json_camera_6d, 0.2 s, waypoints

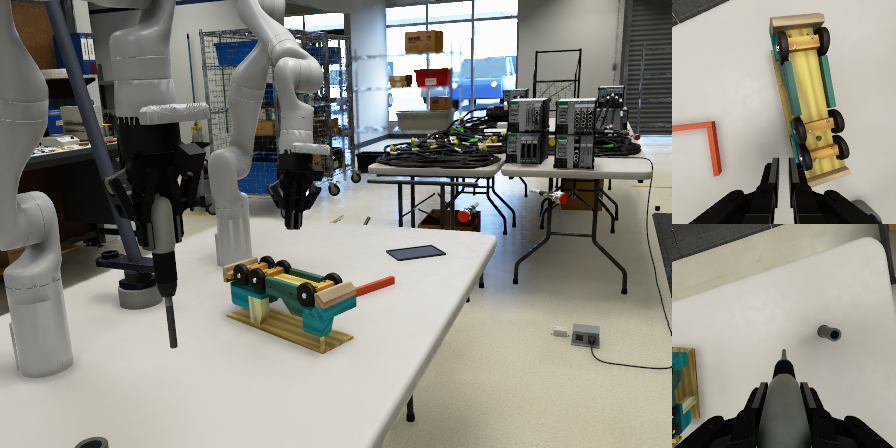R -231 5 790, 4 97 24, -65 21 -73, 35. L -93 -13 1321, -4 100 7, -82 0 -58, 10. Camera 509, -4 -97 -24
{"right": {"position": [-0.231, 0.005, 0.790], "rotation": [0.760, 0.131, -0.636, -0.648, 0.209, -0.732], "gripper": 0.035}, "left": {"position": [-0.093, -0.013, 1.321], "rotation": [0.575, 0.077, -0.815, -0.817, 0.004, -0.576], "gripper": 0.010}}

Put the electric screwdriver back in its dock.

{"right": {"position": [-0.248, 0.015, 0.759], "rotation": [0.767, 0.127, -0.629, -0.641, 0.206, -0.739], "gripper": 0.025}, "left": {"position": [-0.102, -0.001, 1.309], "rotation": [0.650, 0.115, -0.752, -0.760, 0.103, -0.641], "gripper": 0.010}}
